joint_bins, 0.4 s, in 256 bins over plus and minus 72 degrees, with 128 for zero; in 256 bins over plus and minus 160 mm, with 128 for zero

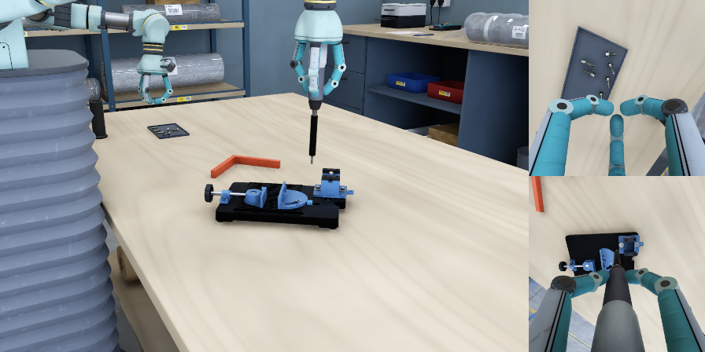R joints 106 34 -112 68 -101 99 -111, 608 -269 247, 0 4 -100, 36 -93 -4, 22, tips 0 -20 145, 16 10 146, -16 9 146. L joints 70 63 -77 78 -124 107 -148, 472 457 93, -13 -11 -98, -61 -77 17, 10, tips 0 13 132, 11 -7 133, -11 -7 132. Torso joints 366. Base. Camera 49 -1140 438, 43 84 -34, 89 -46 -1

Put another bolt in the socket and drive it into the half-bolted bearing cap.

127 128 127 124 127 128 125 13 128 127 128 127 128 128 128 128 128 124 122 124 114 125 122 124 19 128 128 128 128 128 128 128 128 128 128 128 128 128
